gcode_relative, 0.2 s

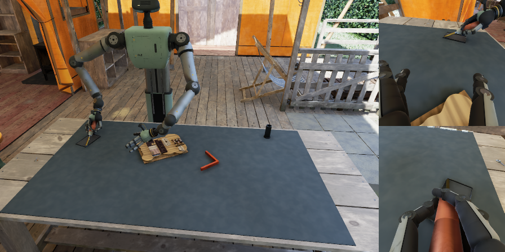R 412 -379 58, 82 6 -57, 16 -98 13, 25, tips 0 -12 142, 23 -10 142, 0 30 148, -23 -2 144. L 531 -49 85, 0 -91 -42, -100 0 0, 126, tips 0 76 145, 23 -102 130, 0 -74 147, -23 -102 129. Base. Camera 1805 461 987, -85 -9 -52, -10 100 0

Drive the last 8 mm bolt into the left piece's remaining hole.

T1 G91 G1 X0.0 Y0.0 Z0.0 A0.0 B0.0 C0.0 S10.2
M100 (base) 0.0 -0.2 0.0
